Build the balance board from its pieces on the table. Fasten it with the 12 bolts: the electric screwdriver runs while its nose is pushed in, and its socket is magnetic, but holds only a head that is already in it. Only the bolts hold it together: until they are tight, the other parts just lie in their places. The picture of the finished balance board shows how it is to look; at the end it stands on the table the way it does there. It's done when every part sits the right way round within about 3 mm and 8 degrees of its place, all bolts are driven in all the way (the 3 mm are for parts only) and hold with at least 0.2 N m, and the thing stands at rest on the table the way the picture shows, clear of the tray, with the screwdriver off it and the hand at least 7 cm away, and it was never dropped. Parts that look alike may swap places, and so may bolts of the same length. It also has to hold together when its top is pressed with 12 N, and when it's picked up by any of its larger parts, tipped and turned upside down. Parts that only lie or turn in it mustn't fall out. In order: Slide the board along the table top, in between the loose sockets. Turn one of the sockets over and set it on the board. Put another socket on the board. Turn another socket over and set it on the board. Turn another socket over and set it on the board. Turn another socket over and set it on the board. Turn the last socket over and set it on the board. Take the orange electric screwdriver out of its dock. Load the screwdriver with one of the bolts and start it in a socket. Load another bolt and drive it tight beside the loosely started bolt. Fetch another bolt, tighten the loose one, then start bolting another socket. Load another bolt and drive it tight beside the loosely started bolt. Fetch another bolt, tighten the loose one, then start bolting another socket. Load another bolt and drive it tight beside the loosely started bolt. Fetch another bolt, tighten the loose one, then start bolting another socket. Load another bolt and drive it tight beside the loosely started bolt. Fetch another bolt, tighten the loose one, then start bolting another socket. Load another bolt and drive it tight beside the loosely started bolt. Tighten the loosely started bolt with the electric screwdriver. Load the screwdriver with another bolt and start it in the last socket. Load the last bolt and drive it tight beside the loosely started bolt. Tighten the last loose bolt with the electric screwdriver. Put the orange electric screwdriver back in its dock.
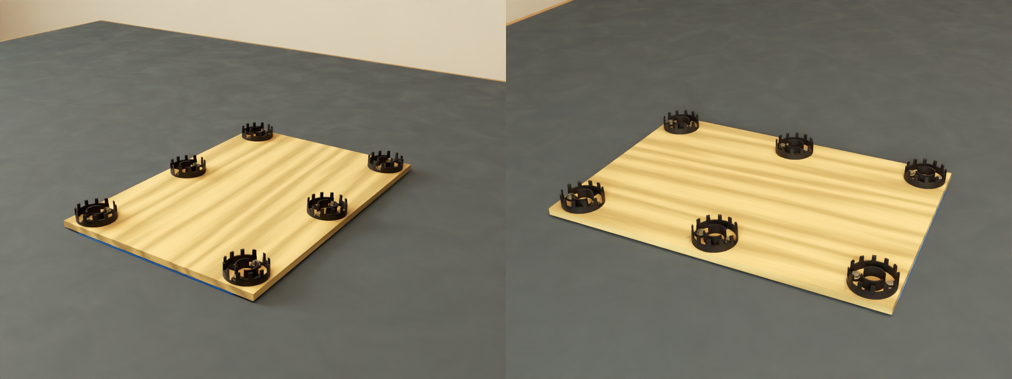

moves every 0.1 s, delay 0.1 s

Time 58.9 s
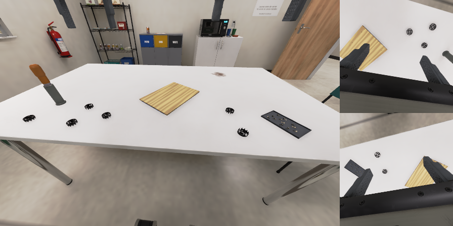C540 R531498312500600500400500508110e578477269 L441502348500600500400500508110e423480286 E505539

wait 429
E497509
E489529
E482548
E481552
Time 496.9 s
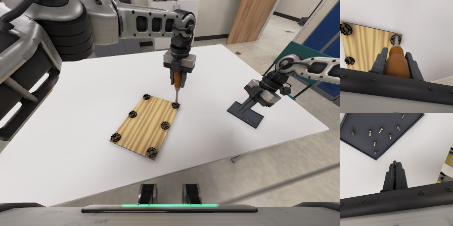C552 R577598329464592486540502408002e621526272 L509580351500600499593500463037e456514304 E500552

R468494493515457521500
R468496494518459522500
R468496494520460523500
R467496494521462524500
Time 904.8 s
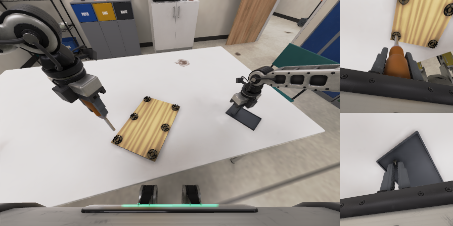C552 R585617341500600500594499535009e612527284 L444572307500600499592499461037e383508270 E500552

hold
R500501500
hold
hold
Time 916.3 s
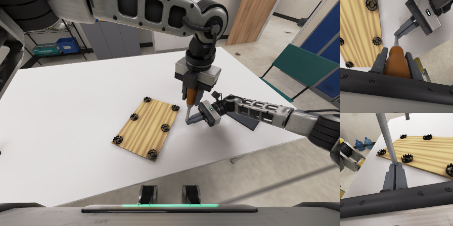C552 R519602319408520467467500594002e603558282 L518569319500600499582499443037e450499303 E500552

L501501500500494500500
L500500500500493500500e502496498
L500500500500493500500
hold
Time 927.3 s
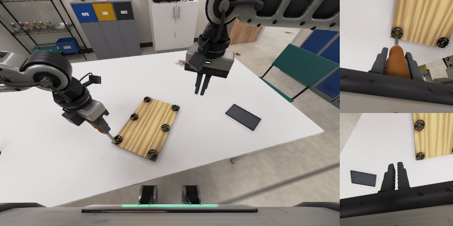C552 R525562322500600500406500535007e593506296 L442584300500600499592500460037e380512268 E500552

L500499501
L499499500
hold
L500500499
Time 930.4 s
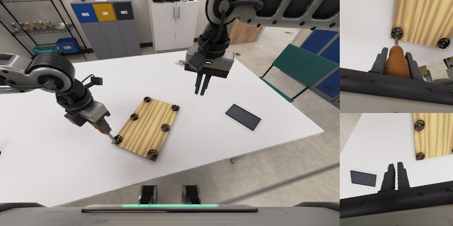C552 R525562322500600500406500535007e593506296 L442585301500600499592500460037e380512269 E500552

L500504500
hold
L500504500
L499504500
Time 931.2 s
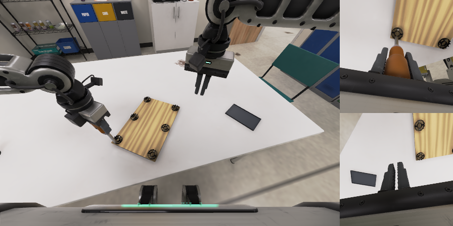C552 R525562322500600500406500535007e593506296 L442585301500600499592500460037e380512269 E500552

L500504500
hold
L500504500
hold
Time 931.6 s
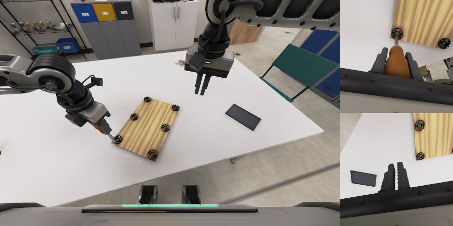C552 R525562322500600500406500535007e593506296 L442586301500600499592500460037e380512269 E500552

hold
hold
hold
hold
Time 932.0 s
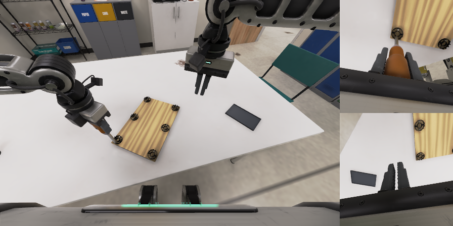C552 R525562322500600500406500535007e593506296 L442586301500600499592500461037e380512269 E500552

hold
hold
L500499500
L500485500
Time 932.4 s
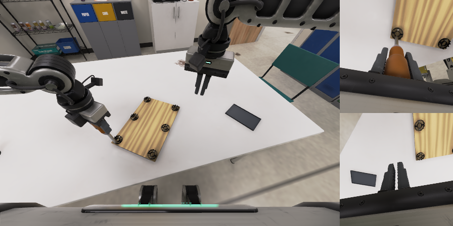C552 R525562322500600500406500535007e593506296 L442585301500600499592500460037e380512269 E500552

L500475500
L500474500
L500482500
L500492500
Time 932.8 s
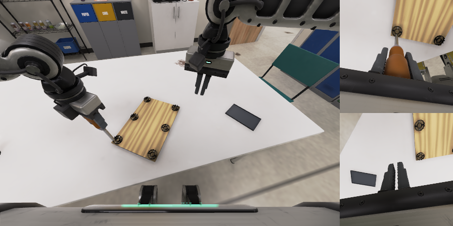C552 R525562322500600500406500535007e593506296 L442576301500600499592500460037e379510266 E500552

hold
L500499500
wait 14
L501499502
L502498504
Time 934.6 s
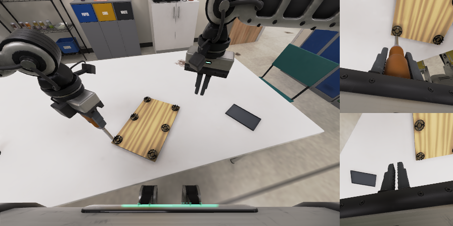C552 R525562322500600500406500535007e593506296 L442575301500600499592500460037e380510266 E500552

L503502507
L504509509
L504513510e506498511
L504512510
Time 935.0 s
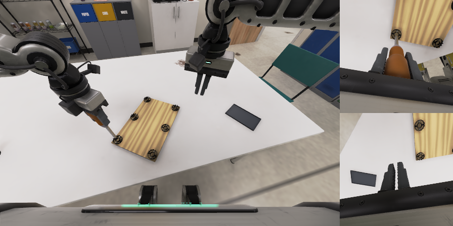C552 R525562322500600500406500535007e593506296 L444579305500600499592500460037e382509271 E500552

L503508506
L501504503
L500502501
L500501500
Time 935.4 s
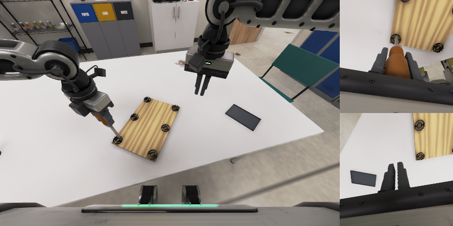C552 R525562322500600500406500535007e593506296 L444582306500600499592500460037e383510273 E500552

L500501500
L500501500
hold
L500500500
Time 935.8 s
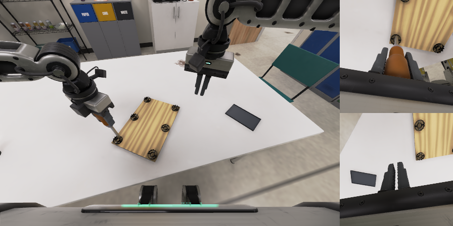C552 R525562322500600500406500535007e593506296 L444583306500600499592500460037e383510273 E500552

hold
L500500501
hold
L500500500
L500501500
hold
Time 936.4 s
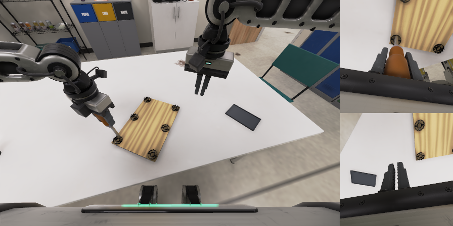C552 R525562322500600500406500535007e593506296 L444583307500600499592500460037e383511273 E500552

L501500500
L501500500
L500500500
L500500500
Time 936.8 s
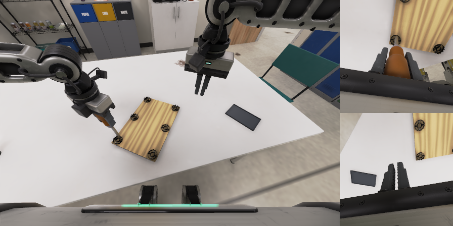C552 R525562322500600500406500535007e593506296 L444584307500600499592500460037e383511273 E500552

L500501500
L500501499
hold
hold
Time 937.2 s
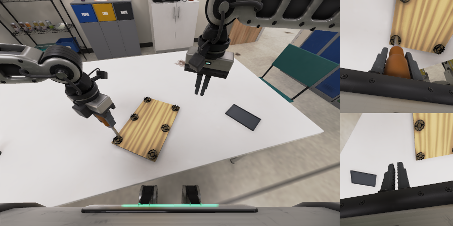C552 R525562322500600500406500535007e593506296 L444584307500600500592500460037e383511273 E500552

hold
hold
hold
hold
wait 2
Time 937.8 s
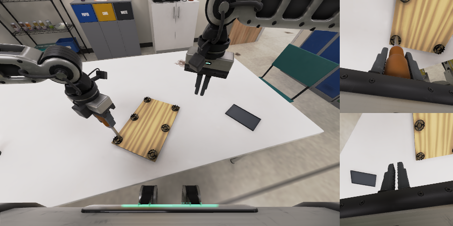C552 R525562322500600500406500535007e593506296 L444584307500600500592500460037e383511273 E500552

L500501500
hold
L500502500
L500503500
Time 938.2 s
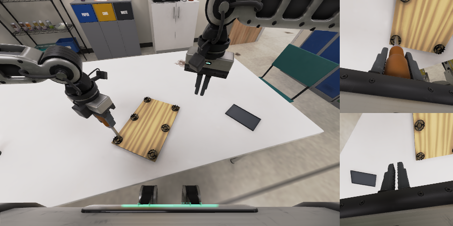C552 R525562322500600500406500535007e593506296 L444584307500600499592500460037e383511273 E500552

L500505500
L500506501
L500505501
L500504500
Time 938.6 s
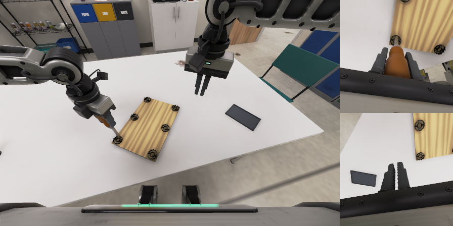C552 R525562322500600500406500535007e593506296 L444585307500600499592500460037e383511274 E500552

L500503500
hold
L499504500
hold
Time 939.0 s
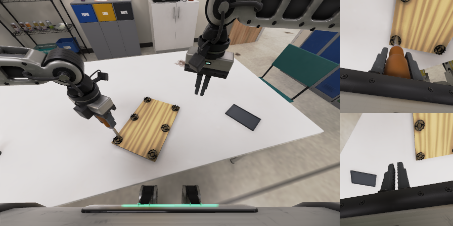C552 R525562322500600500406500535007e593506296 L444585307500600499592500460037e383511274 E500552

hold
hold
L500504500
hold
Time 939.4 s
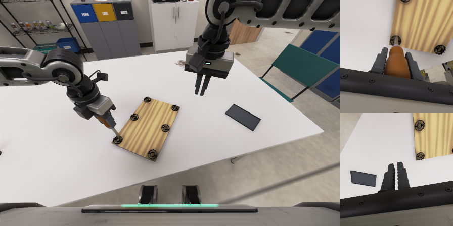C552 R525562322500600500406500535007e593506296 L444585307500600499592500460037e383512274 E500552

hold
hold
hold
hold
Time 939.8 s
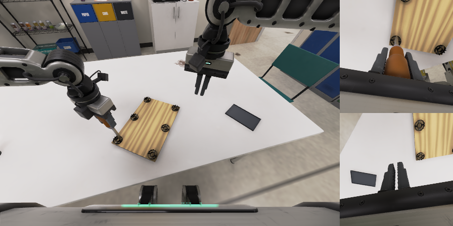C552 R525562322500600500406500535007e593506296 L444586307500600499592500460037e383512274 E500552

hold
L500504501500500500500
hold
hold
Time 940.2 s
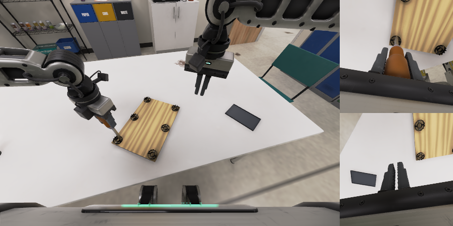C552 R525562322500600500406500535007e593506296 L444586307500600499592500460037e383512274 E500552

hold
hold
hold
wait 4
L499501501
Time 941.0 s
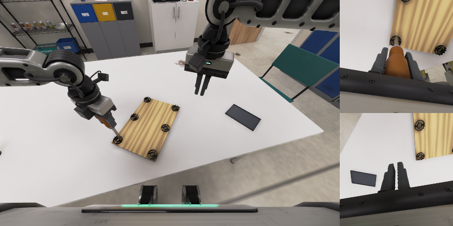C552 R525562322500600500406500535007e593506296 L444586307500600499592500460037e383512274 E500552

L499488501
L499475501
L500473501
L501480500
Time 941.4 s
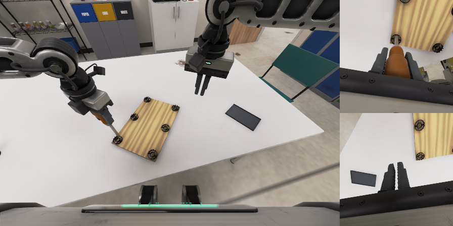C552 R525562322500600500406500535007e593506296 L444578307500600499592500460037e383509272 E500552

L500490500
hold
L500499500
hold
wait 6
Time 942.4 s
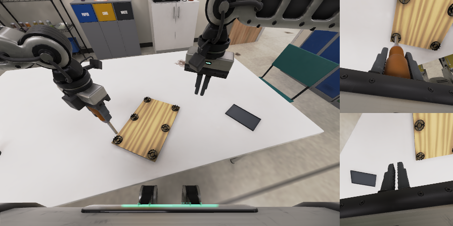C552 R525562322500600500406500535007e593506296 L444575307500600499592500460037e383509271 E500552

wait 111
L501497502
L502493506
L504487512e507490506
L507481519
L509475526
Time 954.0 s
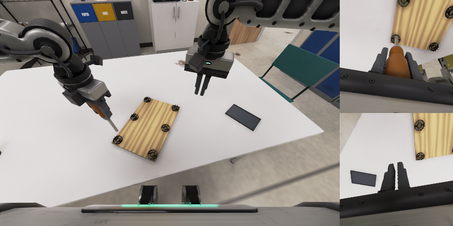C552 R525562322500600500406500535007e593506296 L445573310500600499592500460037e384507273 E500552

L511470533
L512470535501499500500
L512472531
L510477524
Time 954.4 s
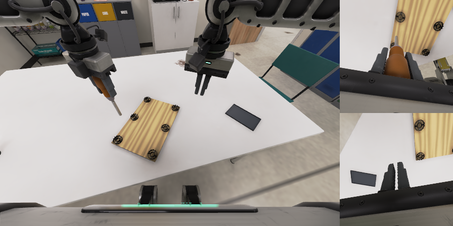C552 R525562322500600500406500535007e593506296 L450561323500600499592500461037e392501280 E500552

L507485517
L504492510
L501496504
hold
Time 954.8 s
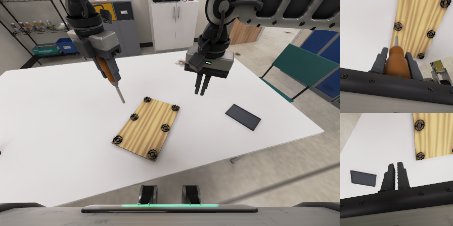C552 R525562322500600500406500535007e593506296 L453554331500600500592500461037e398498285 E500552

L500499500
hold
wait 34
B498500503
R496500501500499500500 L496499498500499500500 B491500514
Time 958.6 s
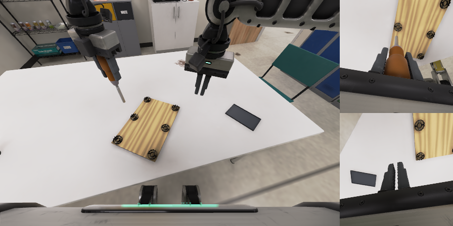C552 R525562322500600500406500535007e593506296 L453553331500600500592500461037e398498285 E500552

R488500502500497500500 L487499493500497500500e491499490 B480499532
R479499502500494500500 L477498488500495500500 B470499548
R476498501501493500500 L475498486500494500500 B464499557
R480499502501495500500 L479499489500494500500 B463498560
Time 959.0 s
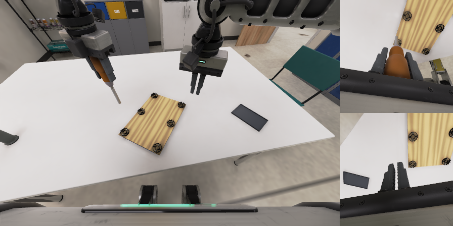C552 R519564322499600499404500528007e587508298 L446555326500600500594500467037e393500277 E500552

R490500502 L489499494 B466498556
R501501500 L501499500500500500500 B473498545
R511501499500502500500 L512499506500503500500 B483499529
R520501498500505500500 L522499512500505501500 B495500511
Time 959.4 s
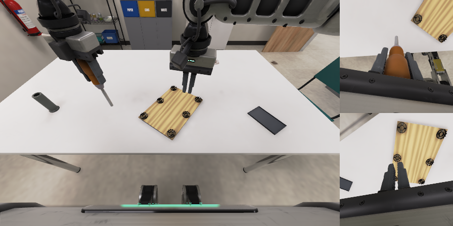C552 R514563321500600500403500524007e583508299 L441555322500600500596500472037e390501271 E500552

R524501498500507501500 L526500514500506501500 B510500499
R522501498499506501500 L523500512499506500500 B527500495
R514501499499504500500 L515500508499504499500 B541500495
R506501500 L506501505500502499500 B549500494
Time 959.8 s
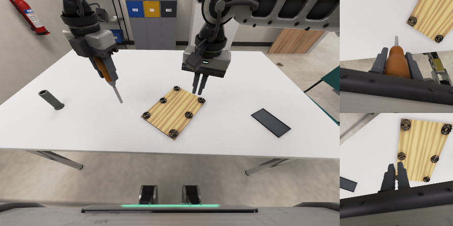C552 R525563323499600500406499534007e593509298 L453554332500600500592500462037e398499286 E500552

R502500500 L502500502 B551500494
R501499499 B548500495
B538500496
B523500497
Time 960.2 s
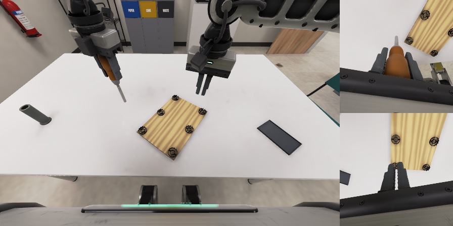C552 R524564328499600500407499536007e592509303 L452555339500600500592499460037e397499294 E500552

R499499498 L499498497
R498499498 L498497496
hold
R498500501500499500500 L498499500500499500500
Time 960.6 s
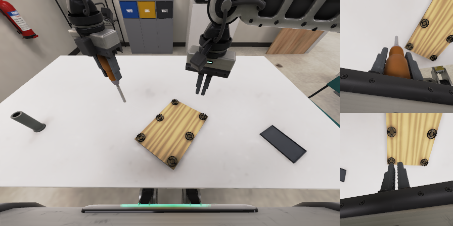C552 R527569317499600500406499535007e595514292 L454560326500600500592500461037e399505280 E500552

hold
hold
hold
hold
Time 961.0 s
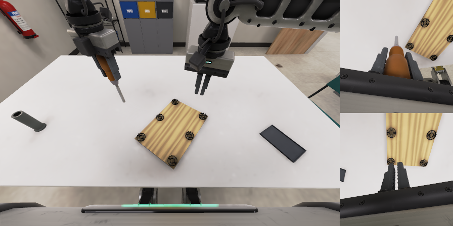C552 R527569318499600500406500534007e594515293 L454561327500600500592500462037e399505280 E500552

hold
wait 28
L496498499
L490496499
L481493498
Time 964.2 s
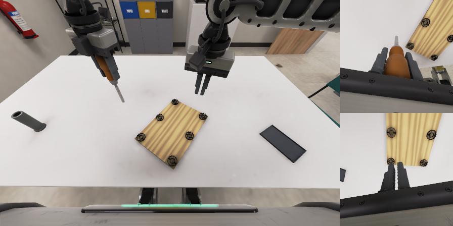C552 R527569318499600500406499534007e594515293 L452560327500600500592500462037e398506279 E500552

L473491497
L465489497
L459487497
L455486497
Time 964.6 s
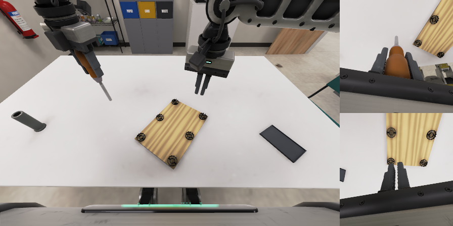C552 R527569318499600500406499534007e594515293 L437556326501600500592499462037e390508271 E500552

L452488496
L451492495e484506477
L451496496
L452497496
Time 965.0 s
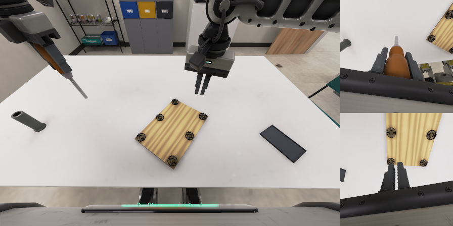C552 R527569318499600500406499534007e594515293 L418552324501600500592499462037e384510264 E500552

L452497495
L451498495
L451499496
L451500496
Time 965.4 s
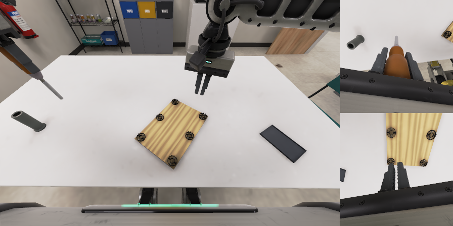C552 R527569318499600500406499534007e594515293 L397552322501600500592499462037e379515256 E500552

L451501495
L452503495e497503492
L452506496
L453508497500500501500
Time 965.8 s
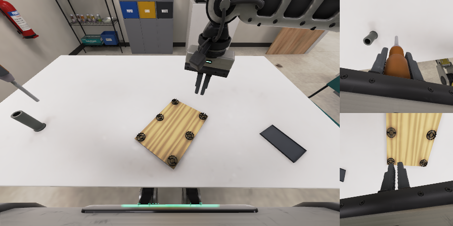C552 R527569318499600500406499534007e594514293 L375553320501600500592499462037e377518251 E500552

L454511497
L456511497
L458512497
L465511497
